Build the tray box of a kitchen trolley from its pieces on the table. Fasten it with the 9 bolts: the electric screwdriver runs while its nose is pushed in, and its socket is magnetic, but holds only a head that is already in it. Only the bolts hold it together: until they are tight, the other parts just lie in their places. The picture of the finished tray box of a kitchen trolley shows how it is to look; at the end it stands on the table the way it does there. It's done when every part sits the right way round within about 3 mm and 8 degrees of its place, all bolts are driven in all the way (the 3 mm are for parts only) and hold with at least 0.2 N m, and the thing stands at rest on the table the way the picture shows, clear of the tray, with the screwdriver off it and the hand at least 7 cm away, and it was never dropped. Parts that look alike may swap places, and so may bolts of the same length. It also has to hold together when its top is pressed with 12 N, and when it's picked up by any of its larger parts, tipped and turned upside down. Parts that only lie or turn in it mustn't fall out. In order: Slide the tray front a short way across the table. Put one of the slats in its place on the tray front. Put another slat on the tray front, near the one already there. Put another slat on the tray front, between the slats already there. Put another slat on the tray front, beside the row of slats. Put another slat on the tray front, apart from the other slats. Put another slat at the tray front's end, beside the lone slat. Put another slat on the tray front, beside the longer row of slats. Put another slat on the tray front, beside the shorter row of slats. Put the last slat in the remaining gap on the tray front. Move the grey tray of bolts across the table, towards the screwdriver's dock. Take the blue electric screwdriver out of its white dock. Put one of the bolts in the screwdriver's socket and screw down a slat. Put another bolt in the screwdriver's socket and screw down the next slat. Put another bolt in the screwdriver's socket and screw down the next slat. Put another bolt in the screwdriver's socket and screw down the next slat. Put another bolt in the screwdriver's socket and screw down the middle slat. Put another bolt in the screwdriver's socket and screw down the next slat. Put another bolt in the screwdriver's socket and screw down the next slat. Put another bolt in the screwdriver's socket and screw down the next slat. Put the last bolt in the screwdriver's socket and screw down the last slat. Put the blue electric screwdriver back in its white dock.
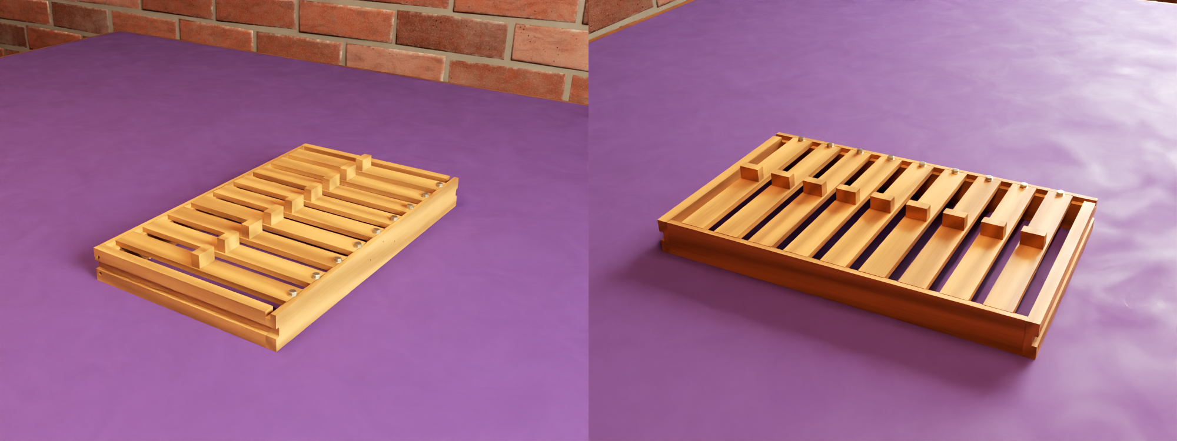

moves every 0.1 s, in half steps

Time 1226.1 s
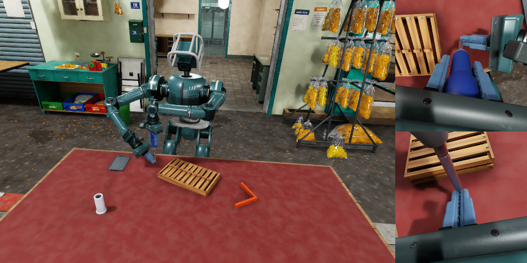C528 R437707540573560466458500409001e359650613 L443676538501600500429501571035e516630549

hold
hold
hold
hold
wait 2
